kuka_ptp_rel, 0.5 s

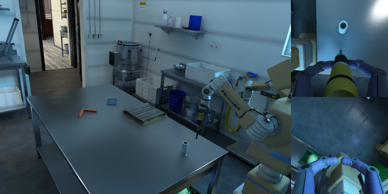R joints 101 40 -128 57 -66 23 -107, 468 -472 91, 0 -1 -100, -80 -60 0, 5, tips 0 -12 130, 0 10 130. L joints 119 -3 -124 70 -73 36 -15, 451 137 212, -2 12 -99, 99 11 -1, 23, tips 0 21 130, 0 -18 130. Torso joints 482. Base. Camera -326 1245 894, 73 -58 -37, -60 -80 7

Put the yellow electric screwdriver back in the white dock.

R: GRIP(5.7)
L: PTP_REL {A1 3.66, A2 3.88, A3 -1.33, A4 4.89, A5 2.18, A6 0.49, A7 -11.33}
L: GRIP(7.7)
